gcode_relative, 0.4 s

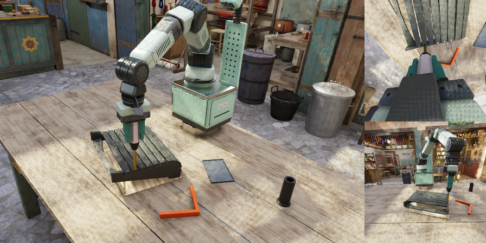R 548 185 238, -1 -3 -100, -96 27 0, 35. Camera 998 838 713, -63 -62 -47, -71 70 5

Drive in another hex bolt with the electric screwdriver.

G91 G1 X-5.6 Y1.2 Z15.8 A0.0 B0.0 C0.0 S0.0
